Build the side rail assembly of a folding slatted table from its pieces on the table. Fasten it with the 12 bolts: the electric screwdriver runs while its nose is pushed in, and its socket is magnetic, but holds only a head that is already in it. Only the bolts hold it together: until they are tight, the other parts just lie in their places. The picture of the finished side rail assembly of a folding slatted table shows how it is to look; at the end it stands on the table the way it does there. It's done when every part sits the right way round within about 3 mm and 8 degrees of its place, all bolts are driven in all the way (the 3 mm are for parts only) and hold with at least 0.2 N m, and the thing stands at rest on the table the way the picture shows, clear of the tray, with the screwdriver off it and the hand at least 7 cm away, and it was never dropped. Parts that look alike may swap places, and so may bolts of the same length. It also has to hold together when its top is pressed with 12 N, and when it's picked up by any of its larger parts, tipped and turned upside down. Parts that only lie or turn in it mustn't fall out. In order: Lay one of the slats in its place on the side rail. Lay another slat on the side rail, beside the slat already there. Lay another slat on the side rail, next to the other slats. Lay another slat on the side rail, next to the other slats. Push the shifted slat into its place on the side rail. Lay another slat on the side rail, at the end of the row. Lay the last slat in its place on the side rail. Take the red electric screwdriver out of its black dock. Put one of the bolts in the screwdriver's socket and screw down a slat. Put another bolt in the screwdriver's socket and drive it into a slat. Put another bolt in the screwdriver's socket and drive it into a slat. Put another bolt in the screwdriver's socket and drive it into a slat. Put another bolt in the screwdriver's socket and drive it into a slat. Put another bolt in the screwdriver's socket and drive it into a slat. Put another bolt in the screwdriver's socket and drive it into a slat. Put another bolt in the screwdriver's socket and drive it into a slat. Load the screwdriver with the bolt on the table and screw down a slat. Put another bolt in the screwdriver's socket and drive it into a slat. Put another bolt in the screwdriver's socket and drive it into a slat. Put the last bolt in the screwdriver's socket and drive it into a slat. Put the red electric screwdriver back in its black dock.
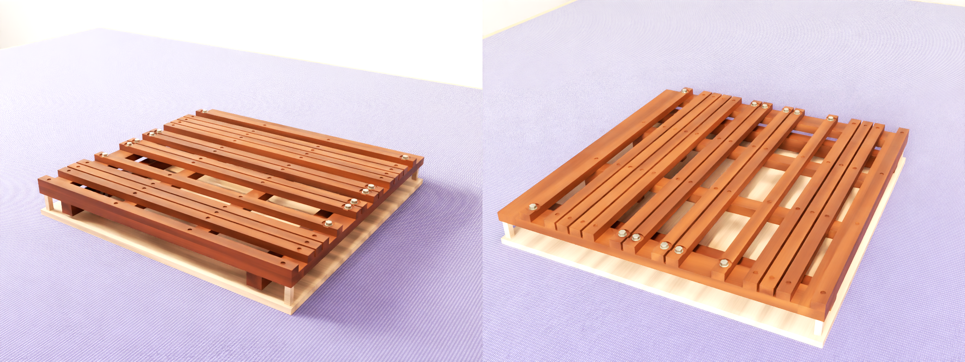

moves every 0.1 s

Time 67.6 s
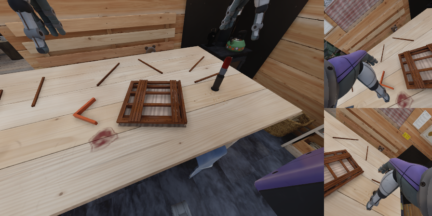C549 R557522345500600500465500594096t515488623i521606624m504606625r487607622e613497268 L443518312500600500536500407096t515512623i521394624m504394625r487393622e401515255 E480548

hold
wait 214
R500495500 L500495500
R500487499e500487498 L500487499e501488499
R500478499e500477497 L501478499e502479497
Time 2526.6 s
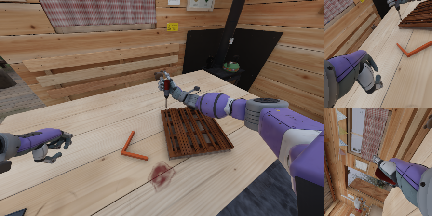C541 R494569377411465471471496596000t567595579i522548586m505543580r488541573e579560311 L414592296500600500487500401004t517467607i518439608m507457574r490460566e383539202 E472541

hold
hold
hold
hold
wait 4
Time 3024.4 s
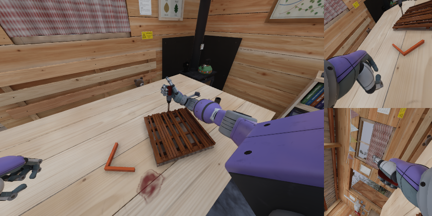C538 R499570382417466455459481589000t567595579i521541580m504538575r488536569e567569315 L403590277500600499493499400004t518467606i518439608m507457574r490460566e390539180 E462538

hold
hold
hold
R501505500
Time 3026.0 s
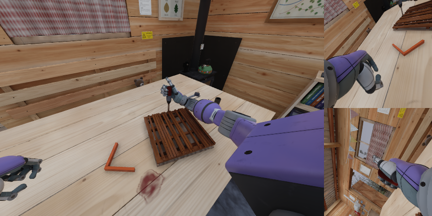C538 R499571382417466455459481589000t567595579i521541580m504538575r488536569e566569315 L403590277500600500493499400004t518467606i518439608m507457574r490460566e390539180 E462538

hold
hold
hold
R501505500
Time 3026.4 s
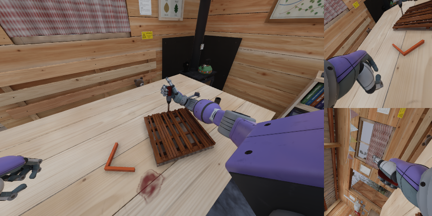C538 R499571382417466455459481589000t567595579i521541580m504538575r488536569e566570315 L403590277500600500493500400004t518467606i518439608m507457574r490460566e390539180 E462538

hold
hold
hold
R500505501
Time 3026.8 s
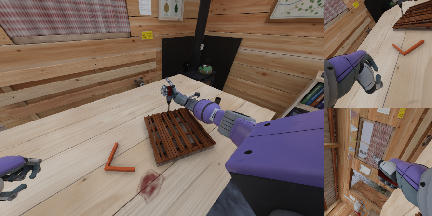C538 R499571382417466455459481589000t567595579i521541580m504538575r488536569e566570315 L403590277500600500493499400004t518467606i518439608m507457574r490460566e390539180 E462538

hold
hold
R501505500
hold
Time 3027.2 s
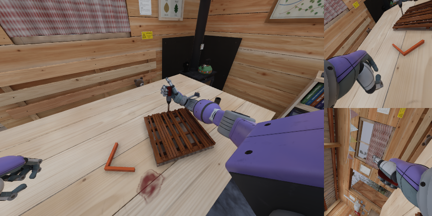C538 R499571382417466455459481589000t567595579i521541580m504538575r488536569e566570315 L403590277500600500493500400004t518467606i518439608m507457574r490460566e390539180 E462538

hold
hold
R500505501
hold
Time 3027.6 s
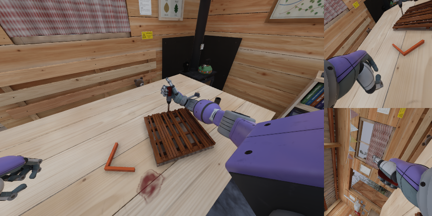C538 R499571382417466455459481589000t567595579i521541580m504538575r488536569e566570315 L403590277500600500493500400004t518467606i518439608m507457574r490460566e390539180 E462538

hold
R501505500
hold
hold
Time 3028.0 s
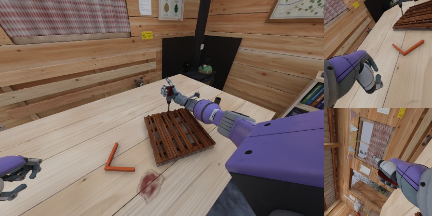C538 R499571382417466455459481589000t567595579i521541580m504538575r488536569e566570315 L403590277500600500493500400004t518467606i518439608m507457574r490460566e390539180 E462538

R500505501
hold
Ri501499493
Rm501501492r500502493
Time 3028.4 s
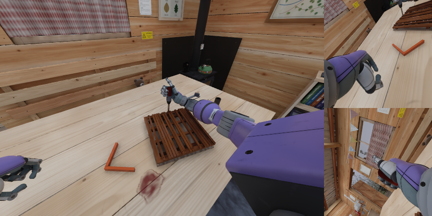C538 R499571382418466455459481589000t567595579i521541580m505538575r489535569e565570316 L403590277500600500493500400004t518467606i518439608m507457574r490460566e390539180 E462538

R501505500
Ri500499493
hold
R500505501
hold
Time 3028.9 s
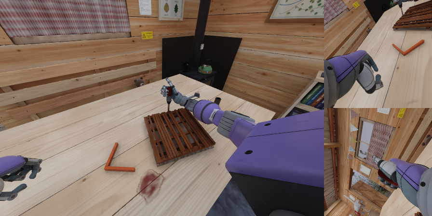C538 R499571382417466455459481589000t567594579i521540580m505538575r489535569e566570315 L403590277500600500493500400004t518467606i518439608m507457574r490460566e390539180 E462538

Re495505498
hold
hold
hold
R501505500
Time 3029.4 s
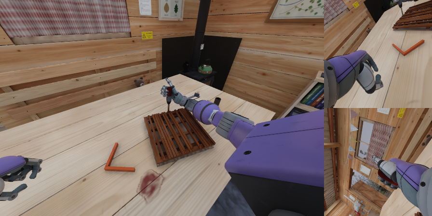C538 R499572382417466455459481589000t567594579i521540580m505538575r489535569e565571315 L403590277500600500493499400004t518467606i518439608m507457574r490460566e390539180 E462538

R501502499500498500500
R502500499500496500500
R502500499499495500500
R501500499499495500500
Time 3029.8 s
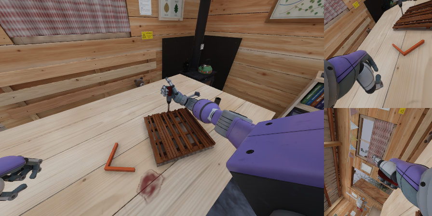C538 R500571381420465451455482587000t567594579i521540580m505538575r489535569e564570316 L403590277500600499493499400004t518467606i518439608m507457574r490460566e390539180 E462538

R501501500500498500500
R500501501500502500500
R500499501
R501498500
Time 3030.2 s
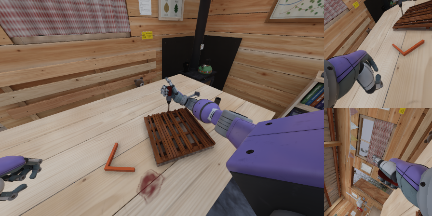C538 R499571381420465452455482588000t567595579i521540580m505538575r489535568e564570316 L403590277500600499493499400004t518467606i518439608m507457574r490460566e390539180 E462538

R501496500
R500495500
hold
hold
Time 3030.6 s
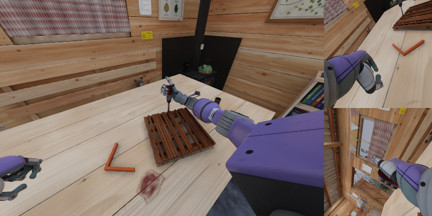C538 R499569381420465452455481588000t567595579i521540580m505538575r488535568e565570316 L403590277500600499493499400004t518467606i518439608m507457574r490460566e390539179 E462538

hold
hold
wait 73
R500494500 L499501495500494500500
R500486500 L496502489500486500500i500501500
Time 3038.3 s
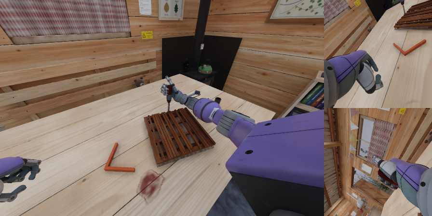C538 R499568381420465452456482588000t567595579i521540580m505537575r488535568e565569315 L403591276500600499499499400004t518467606i518439608m507457574r490460566e390539179 E462538

R500476496502501499500 L492503482500477501500
R498470489504501499500 L489504478499470501500
R494479475510501498500 L488505475499466501500
R488497461516502497500 L489505475499465501500
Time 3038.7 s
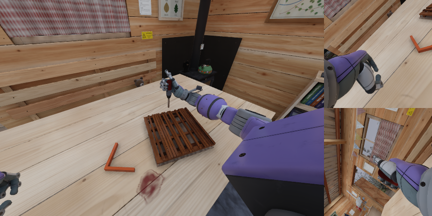C538 R497559374418472450456474586000t567595579i521540580m505537575r488535568e575566313 L398592266499600498542499409004t518467606i518439608m507457574r490460566e392539172 E462538

R484509451520502497500 L488506475499464501500t500499501
R484511449521500497500 L488505476500466501500
R484512447521499497500 L488506475500465501500
R484512449521498498500 L489506475499465501500i500501500e499501503
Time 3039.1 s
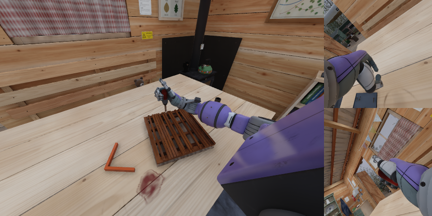C538 R491565352417490445456451575000t567595579i521540580m505537575r488535568e584568306 L393595256498600499581500441003t518466607i518440608m507457574r490460566e393540169 E462538

R484513448521497498500 L489506475499465501500t500499499i501502499
R485513447521496498500 L488506474499465501500t500500499i500501500
R485513446520496498500 L489506472499465501500
R485512448520495498500 L489505473499466502500
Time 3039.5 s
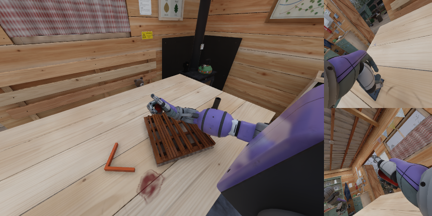C539 R485574333419509441452433556000t567595579i521540580m505537575r488535568e589573304 L389599248498600498599502487002t518466606i518441608m507457574r490460566e393544173 E462538

R484512449520493498500 L489506474498466502500
R483513448520492498500 L488506474498465501500
R484512449519492498500 L488506474499465501500e499502506
R484511450519491498500 L489505474499465501500
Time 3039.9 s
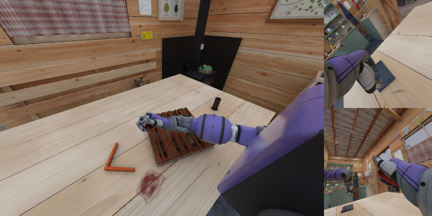C539 R479580311426528438445422530000t567595579i521540580m505537575r488535568e590574302 L384601237497600496593504537002t518466606i518441608m507457574r490460566e393546175 E462538

R485512449519490498500 L489505475499465502500t500499500i500502499e498497504
R486514448518489499500 L488507475499466502500t500497499i501504498m500500498r500500498e497491504
R486514448517488499500 L488508475500466502500t500494498i501506497m500500497r500500497e497488502
R485512447517487498500 L488509474500465502500t500500501i500499501m499500500r500500501
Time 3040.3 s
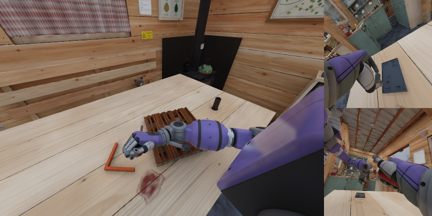C538 R472583285437544436442418501000t567595579i521540580m505537575r488535568e586574300 L379601223496600495563506577000t518462605i519445606m507457572r490460564e392540173 E462538

R484511447517487498500 L491518479500473502500r500500502e500500501
R483511446516486499500 L495530486499483501500m500500502
R482511449515486499500 L498531494500493500500
R482511450514485498500 L500526498500498500500
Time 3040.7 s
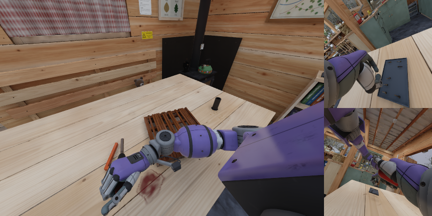C538 R465588263450558436444422472000t567595579i521540580m505537575r489535568e576577305 L376613218497600494544507589001t518465607i519441608m506457574r490460566e392542174 E462538

R482512449514484498500 L500516500
R483513448513484498500 L500507500
R483514448512483498500e447508508
R482514449512483498500
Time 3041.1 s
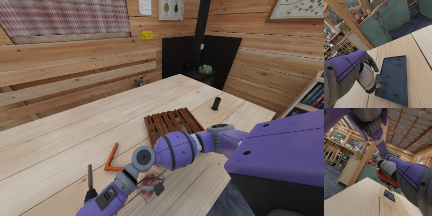C538 R459595241467570437453429447000t567595579i521540580m505537575r489535568e556581310 L376616218496600494544508589001t518465607i519441608m507457574r490460566e392543175 E462538

R481514450511483498500
R481514451510482498500
R482513453509483498500
R483512457507484498500
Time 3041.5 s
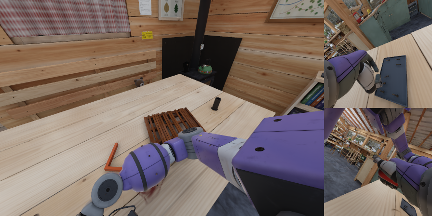C539 R452603223483578440468438429000t567595579i521540579m505537575r489535568e531586310 L377618221496600493545508589001t518465607i519441608m507457574r490460566e393546178 E462538

R488509467505488498500
R492506476504491499500
R496503487503495500500
hold
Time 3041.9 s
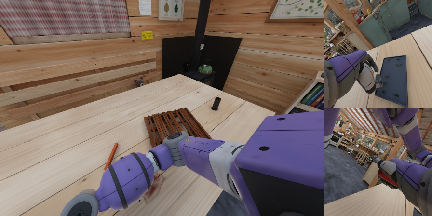C539 R450606215492581441475441423000t567595579i521540579m505537575r489535568e517586305 L377618221496600494545507589001t518465607i519441608m507457574r490460566e393546178 E462538

hold
hold
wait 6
R500499500501500501500
hold
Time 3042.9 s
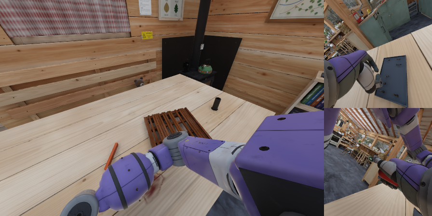C539 R450606215491581442476441423000t567595579i521540579m505537575r489535568e517586305 L377618221496600494545507589001t518465607i519441608m507457574r490460566e393546178 E462538

hold
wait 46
L499504501
L497509501
L496514501
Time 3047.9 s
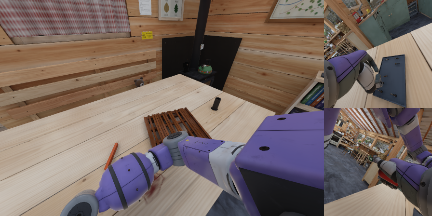C539 R450606215491581442476442423000t567595579i521540579m505537575r489535568e517586305 L376621222496600493545508589001t518465607i519441608m507457574r490460566e392547179 E462538

L496516501
L497515502
L498513501
L499510500
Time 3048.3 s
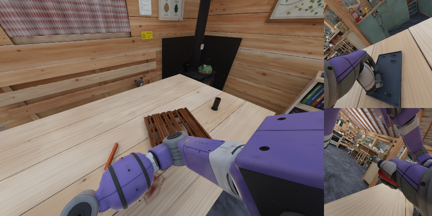C539 R450606215491581442476442423000t567595579i521540579m505537575r489535568e517586305 L375627222496600493545508589001t518465607i519441608m507457574r490460566e393549181 E462538

L500507500
L500506500
L500506500
L500504500
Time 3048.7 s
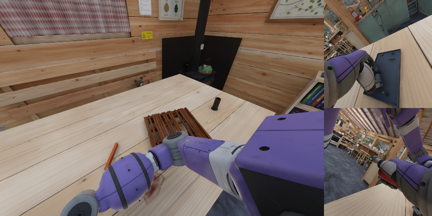C539 R450606215491581442476442423000t567595579i521540579m505537575r489535568e517586305 L375629222496600494545507589000t518464606i519441608m507457574r490460566e393550182 E462538

hold
Lt500501501
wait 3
Li499500500
hold
Lt499502502
Lt500501501i500501500
Lt500498500i500503499m500500499r500500499
Lt501495499i501505498m500500497r500500497
Lt501494498i501505497
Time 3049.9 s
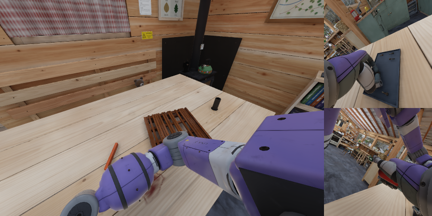C539 R450606215491581442476441423000t567595579i521540579m505537575r488535568e517586305 L375629222496600494545507589000t518463605i519444607m507457573r490460565e393551182 E462538

L500502499i501504498m500500497r500500497
Lm500500497r500500497
Lm500500497
Lt500498500i500503500m500500497r500500497
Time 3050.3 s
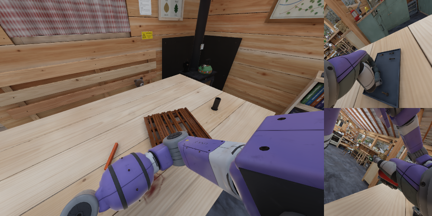C539 R450606215491581442476442423000t567595579i521540579m505537575r489535568e517586305 L375630222496600494545507589000t518460604i519446606m507457569r490460561e393551182 E462538

Li500503499m500500497r500499497
Lt500497499m500500497
Lt500496499i500504499m500500497r500499497
Lr500499498
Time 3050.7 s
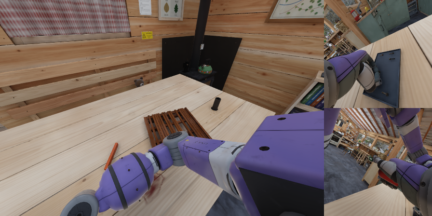C539 R450606215491581442476442423000t567595579i521540579m505537575r489535568e517586305 L375629222496600494545508589000t518460604i519446606m507457565r490459558e393551182 E462538

Lt500497500i500503499m500499498
Lt500499500i500502499m500499500r500499500
Lm500499501r500500501
Lm500500502r500500502
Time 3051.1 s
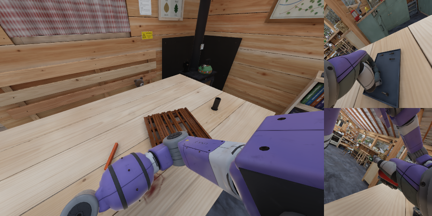C539 R450606215491581442476441423000t567595579i521540579m505537575r489535568e517586305 L375629222496600494545508589000t518460605i519446606m507456564r490458557e393551182 E462538

Lm500500502
L501501500r500500502
L501499500m500500501
L500497500m500500501
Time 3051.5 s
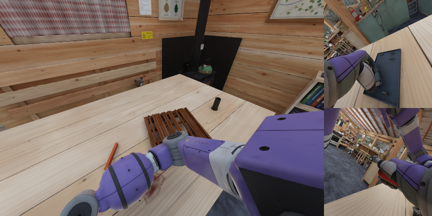C539 R450606215491581442476442423000t567595579i521540579m505537575r489535568e517586305 L375629222496600493545508589000t518460605i519446607m507456566r490458559e393551182 E462538

L500495501
L500493501t500498500
L500492500i500503499
L500494499t501497499i501503499m500500499r500500499
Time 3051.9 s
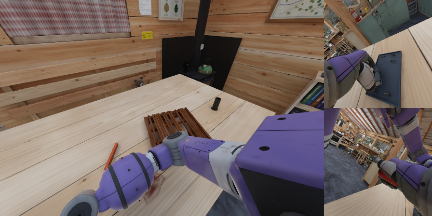C539 R450606215491581442476441423000t567595579i521540579m505537575r489535568e517586305 L375626222496600494545507589000t518460605i519446607m507456567r490458559e393550181 E462538

L500497499t501496498i501504498r500500498
L500499500t501495498i501505498m500499498
Lm500499498r500499498
Li501505497m500499498
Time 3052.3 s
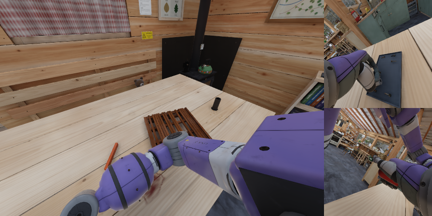C539 R450606215491581442476442423000t567595579i521540579m505537575r489535568e517586305 L375626222496600494545507589000t518460606i519447607m507455564r490457557e393549181 E462538

Lm500500498
Lr500500499
hold
hold
E501500
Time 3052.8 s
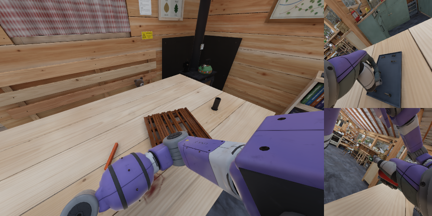C539 R450606215491581442476442423000t567595579i521540579m505537575r489535568e517586305 L375626222496600494545507589000t518460606i520447607m507455563r490457556e393549181 E462538

E512501
E535503
E566505
E598508
